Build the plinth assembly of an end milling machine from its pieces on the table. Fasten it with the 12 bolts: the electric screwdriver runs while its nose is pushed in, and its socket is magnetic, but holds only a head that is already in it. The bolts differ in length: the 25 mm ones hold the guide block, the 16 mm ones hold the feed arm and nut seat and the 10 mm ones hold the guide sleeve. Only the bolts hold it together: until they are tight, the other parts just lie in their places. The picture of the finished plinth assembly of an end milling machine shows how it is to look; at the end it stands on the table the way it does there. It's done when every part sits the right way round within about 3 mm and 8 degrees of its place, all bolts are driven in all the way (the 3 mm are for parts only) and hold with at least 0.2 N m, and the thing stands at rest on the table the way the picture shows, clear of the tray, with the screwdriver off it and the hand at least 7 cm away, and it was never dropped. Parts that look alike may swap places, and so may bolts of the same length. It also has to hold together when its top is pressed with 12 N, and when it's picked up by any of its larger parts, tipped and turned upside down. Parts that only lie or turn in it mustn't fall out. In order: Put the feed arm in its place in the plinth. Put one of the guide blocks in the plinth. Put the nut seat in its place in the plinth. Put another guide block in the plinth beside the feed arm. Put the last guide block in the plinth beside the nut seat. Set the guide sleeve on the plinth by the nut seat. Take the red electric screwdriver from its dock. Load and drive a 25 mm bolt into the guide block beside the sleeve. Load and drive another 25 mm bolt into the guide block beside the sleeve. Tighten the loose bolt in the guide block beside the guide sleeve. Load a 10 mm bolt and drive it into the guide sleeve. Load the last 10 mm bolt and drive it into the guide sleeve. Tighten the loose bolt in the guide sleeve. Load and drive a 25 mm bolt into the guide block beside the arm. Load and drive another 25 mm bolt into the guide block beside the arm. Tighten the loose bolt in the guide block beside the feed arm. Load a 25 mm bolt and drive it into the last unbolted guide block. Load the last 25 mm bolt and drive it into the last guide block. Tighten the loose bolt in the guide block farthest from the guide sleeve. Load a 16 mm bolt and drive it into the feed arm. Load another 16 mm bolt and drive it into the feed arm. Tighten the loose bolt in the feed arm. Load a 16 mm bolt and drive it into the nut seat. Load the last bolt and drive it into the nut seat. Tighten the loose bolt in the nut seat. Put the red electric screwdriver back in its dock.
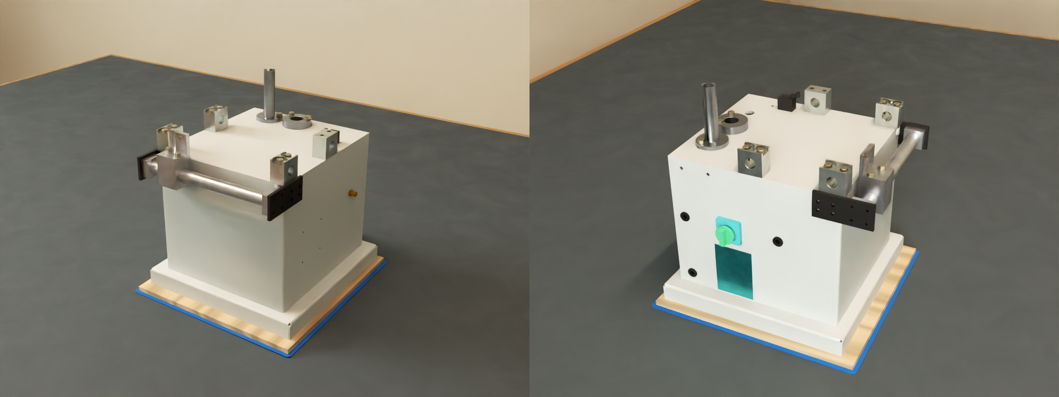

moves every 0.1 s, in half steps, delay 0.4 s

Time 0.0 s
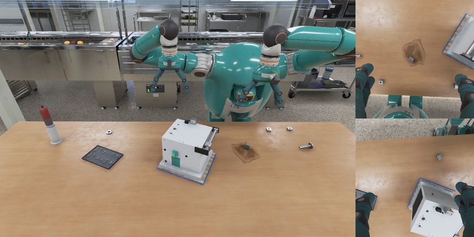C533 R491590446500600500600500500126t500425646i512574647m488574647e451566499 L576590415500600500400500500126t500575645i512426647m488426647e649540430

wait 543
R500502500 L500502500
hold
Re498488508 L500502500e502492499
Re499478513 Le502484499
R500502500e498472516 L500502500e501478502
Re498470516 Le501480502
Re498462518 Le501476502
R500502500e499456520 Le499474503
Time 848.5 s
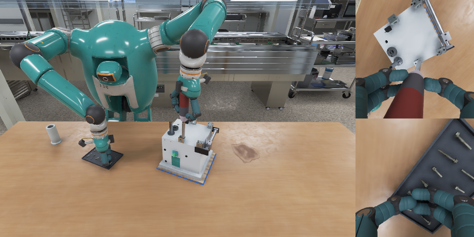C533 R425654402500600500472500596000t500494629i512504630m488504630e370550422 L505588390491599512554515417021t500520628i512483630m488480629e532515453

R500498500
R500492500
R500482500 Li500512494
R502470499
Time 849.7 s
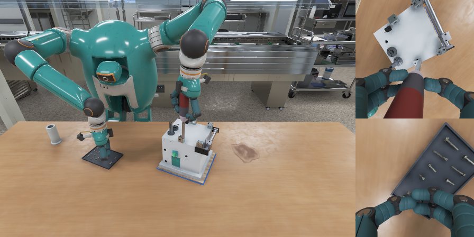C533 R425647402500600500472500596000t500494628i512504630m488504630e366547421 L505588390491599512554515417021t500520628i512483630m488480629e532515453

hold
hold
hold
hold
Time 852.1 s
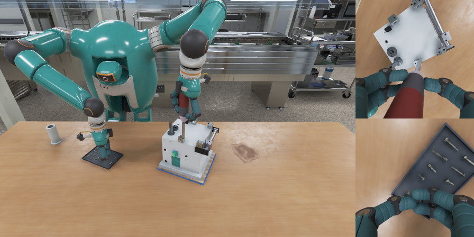C533 R425647402500600500472500596000t500494628i512504630m488504630e366547421 L505588390491599512554515417021t500520628i512483630m488480629e532515453

hold
hold
hold
hold
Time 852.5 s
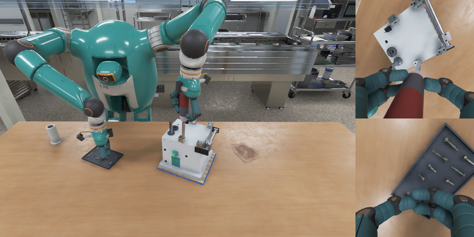C533 R425647402500600500472500596000t500494628i512504630m488504630e366547421 L505588390491599512554515417021t500520628i512483630m488480629e532515453

hold
hold
hold
hold
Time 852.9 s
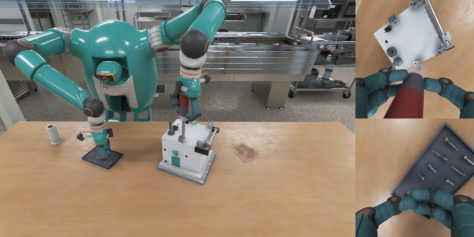C533 R425647402500600500472500596000t500494628i512504630m488504630e366547421 L505588390491599512554515417021t500520628i512483630m488480629e532515453

hold
hold
hold
hold
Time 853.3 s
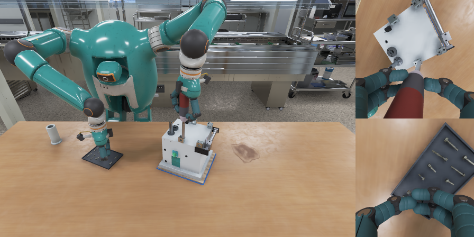C533 R425647402500600500472500596000t500494628i512504630m488504630e366547421 L505588390491599512554515417021t500520628i512483630m488480629e532515453

hold
hold
hold
hold
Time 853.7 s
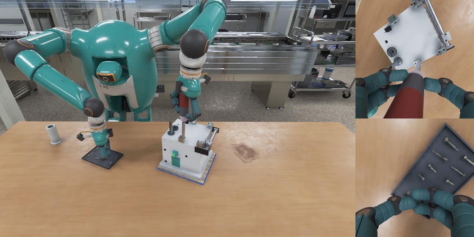C533 R425647402500600500472500596000t500494628i512504630m488504630e366547421 L505588390491599512554515417021t500520628i512483630m488480629e532515453

hold
hold
hold
hold
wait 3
